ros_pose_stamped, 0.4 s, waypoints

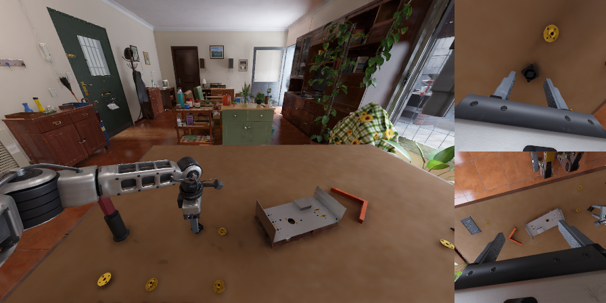R 327 -332 460, 0 0 -100, 0 100 0, 110. L 488 103 47, 0 0 -100, -100 -9 0, 58. Base. Head -1 27. Camera 131 -1 498, 89 -1 -46, -1 -100 0
right_pose: {position: {x: 0.3270, y: -0.3323, z: 0.4602}, orientation: {x: 0.000, y: -1.000, z: -0.002, w: 0.002}}
right_gripper: {position: 0.1100}
left_pose: {position: {x: 0.4882, y: 0.1029, z: 0.0466}, orientation: {x: 0.740, y: -0.673, z: 0.000, w: 0.002}}
left_gripper: {position: 0.0578}
base: {forward: 0.0000, left: 0.0000, turn_left: 0.000}
head: {pan: -0.011, tilt: 0.479}

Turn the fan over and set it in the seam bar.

left_pose: {position: {x: 0.4880, y: 0.1030, z: 0.0167}, orientation: {x: 0.740, y: -0.673, z: 0.003, w: -0.001}}
